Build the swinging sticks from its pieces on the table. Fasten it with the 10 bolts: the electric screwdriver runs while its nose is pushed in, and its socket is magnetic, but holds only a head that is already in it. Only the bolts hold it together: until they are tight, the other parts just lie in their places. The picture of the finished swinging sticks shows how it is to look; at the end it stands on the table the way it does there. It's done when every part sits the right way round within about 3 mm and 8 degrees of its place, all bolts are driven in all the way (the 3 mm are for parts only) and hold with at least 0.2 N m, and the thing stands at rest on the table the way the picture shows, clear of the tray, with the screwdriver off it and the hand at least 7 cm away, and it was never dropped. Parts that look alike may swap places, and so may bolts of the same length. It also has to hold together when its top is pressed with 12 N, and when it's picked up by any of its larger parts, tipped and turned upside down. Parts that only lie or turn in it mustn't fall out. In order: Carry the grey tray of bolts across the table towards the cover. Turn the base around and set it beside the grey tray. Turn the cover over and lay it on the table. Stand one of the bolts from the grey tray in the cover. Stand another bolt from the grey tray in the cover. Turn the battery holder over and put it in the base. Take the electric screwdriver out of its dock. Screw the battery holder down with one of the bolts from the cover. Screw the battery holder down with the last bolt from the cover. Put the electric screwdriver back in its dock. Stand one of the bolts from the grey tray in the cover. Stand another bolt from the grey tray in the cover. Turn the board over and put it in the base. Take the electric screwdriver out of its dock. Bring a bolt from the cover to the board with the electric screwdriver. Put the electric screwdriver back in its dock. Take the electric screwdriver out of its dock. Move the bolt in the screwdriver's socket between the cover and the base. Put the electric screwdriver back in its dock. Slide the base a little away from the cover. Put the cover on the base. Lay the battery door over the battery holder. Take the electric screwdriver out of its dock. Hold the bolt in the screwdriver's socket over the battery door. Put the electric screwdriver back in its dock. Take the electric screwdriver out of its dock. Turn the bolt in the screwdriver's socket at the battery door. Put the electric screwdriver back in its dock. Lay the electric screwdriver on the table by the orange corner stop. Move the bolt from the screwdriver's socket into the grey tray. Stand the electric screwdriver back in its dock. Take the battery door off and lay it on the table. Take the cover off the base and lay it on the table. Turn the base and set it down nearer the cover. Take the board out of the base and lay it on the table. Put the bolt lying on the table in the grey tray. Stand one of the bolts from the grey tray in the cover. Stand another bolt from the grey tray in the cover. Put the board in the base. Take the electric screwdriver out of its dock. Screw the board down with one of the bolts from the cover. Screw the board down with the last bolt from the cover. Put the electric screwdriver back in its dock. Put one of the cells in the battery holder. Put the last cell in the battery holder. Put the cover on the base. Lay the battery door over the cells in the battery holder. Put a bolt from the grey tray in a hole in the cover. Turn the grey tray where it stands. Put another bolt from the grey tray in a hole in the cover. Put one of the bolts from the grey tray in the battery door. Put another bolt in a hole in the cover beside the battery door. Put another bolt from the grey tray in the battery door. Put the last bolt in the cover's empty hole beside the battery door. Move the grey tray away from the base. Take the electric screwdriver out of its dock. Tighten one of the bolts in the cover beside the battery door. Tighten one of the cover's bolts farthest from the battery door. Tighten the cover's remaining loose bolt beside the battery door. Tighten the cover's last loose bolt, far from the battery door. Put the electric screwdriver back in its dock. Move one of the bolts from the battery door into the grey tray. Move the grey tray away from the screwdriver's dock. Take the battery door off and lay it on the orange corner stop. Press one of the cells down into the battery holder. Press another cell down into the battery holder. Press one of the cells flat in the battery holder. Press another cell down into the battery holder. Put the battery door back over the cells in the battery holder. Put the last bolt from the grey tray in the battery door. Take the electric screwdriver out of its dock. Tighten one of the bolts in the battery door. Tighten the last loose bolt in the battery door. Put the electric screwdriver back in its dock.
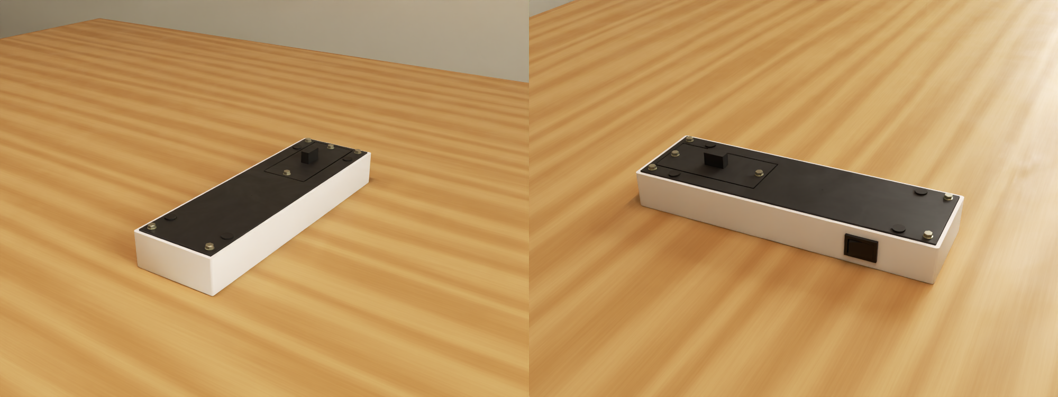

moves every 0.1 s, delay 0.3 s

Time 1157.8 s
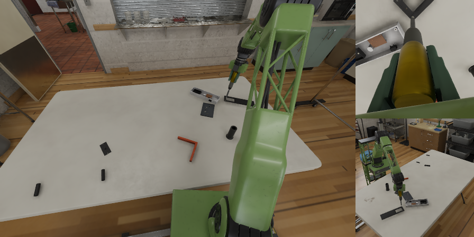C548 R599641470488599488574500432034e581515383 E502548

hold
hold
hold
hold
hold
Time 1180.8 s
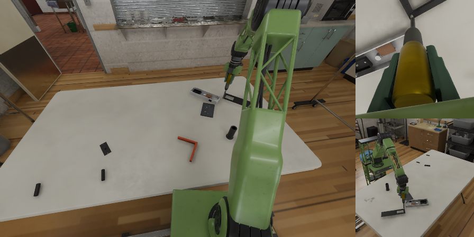C548 R595647476494599492573499432034e577519387 E502548

R504496502500500501500
hold
hold
hold
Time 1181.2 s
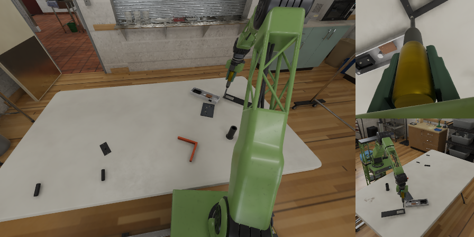C548 R597643477493599493573500432034e578517386 E502548

hold
hold
hold
hold
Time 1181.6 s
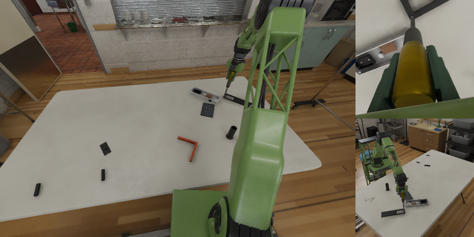C548 R597643477492599493573501432034e579517386 E502548

hold
hold
hold
hold
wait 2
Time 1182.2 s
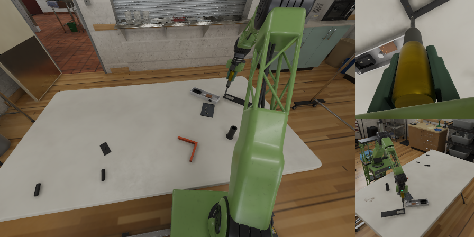C548 R597643477492599493573501432034e579517386 E502548

hold
hold
hold
hold
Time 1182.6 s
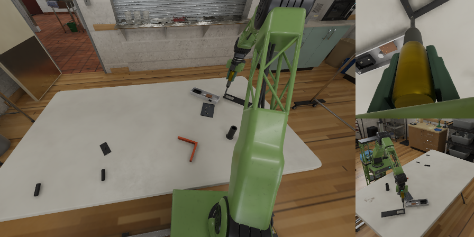C548 R597643477492599493573501432034e579517386 E502548

hold
hold
hold
hold
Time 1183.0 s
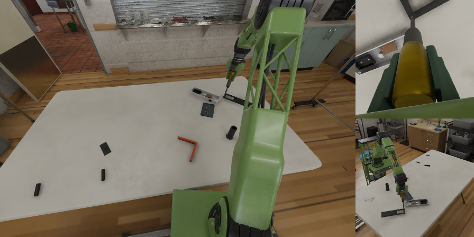C548 R597643477492599493573501432034e579517386 E502548

hold
hold
hold
hold
hold
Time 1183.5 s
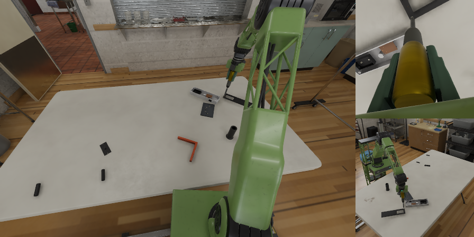C548 R597643477492599493573501432034e579517386 E502548

hold
hold
hold
hold
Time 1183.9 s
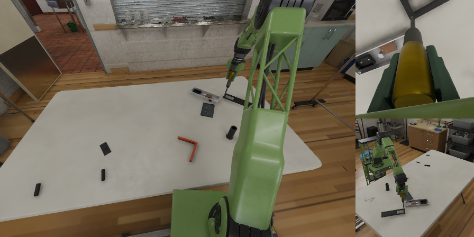C548 R597643477492599493573501432034e579517386 E502548

hold
hold
hold
hold
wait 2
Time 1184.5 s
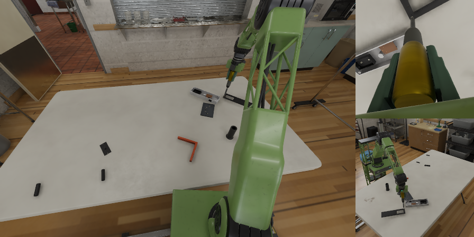C548 R597643477492599493573501432034e579517386 E502548

hold
hold
hold
hold
hold
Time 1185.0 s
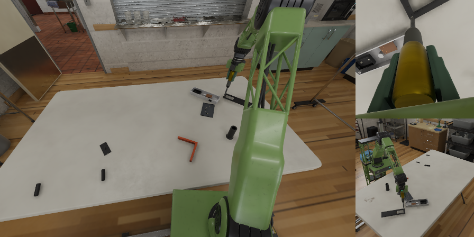C548 R597643477492599493573501432034e579517386 E502548

hold
hold
hold
hold
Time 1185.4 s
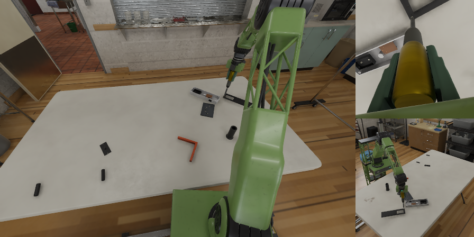C548 R597643477492599493573501432034e579517386 E502548

hold
hold
hold
hold
hold
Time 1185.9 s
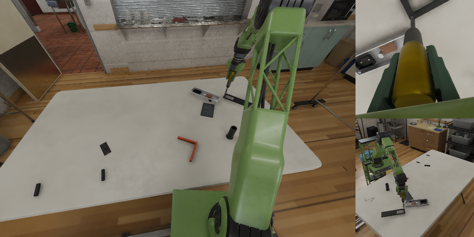C548 R597643477492599493573501432034e579517386 E502548

hold
hold
hold
hold
